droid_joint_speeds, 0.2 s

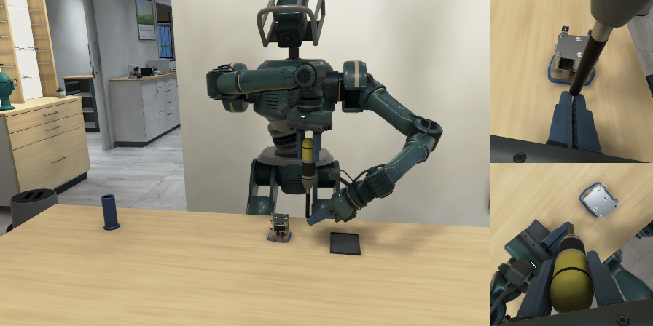R joints 98 -4 -87 61 -84 96 99, 495 76 246, 0 0 -100, -55 -84 0, 35. L joints 60 39 -77 74 -56 63 -85, 496 90 63, -14 -79 -60, -99 17 0, 2. Torso joints 362. Base. Camera 1529 115 530, -94 -19 -28, -19 98 -3

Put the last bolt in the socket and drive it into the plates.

[0.00, 0.00, 0.00, 0.00, 0.00, 0.00, 0.00, 1.00, 0.00, 0.00, 0.00, 0.00, 0.00, 0.00, 0.00, 0.97, 0.000, 0.000, 0.000, 0.00]
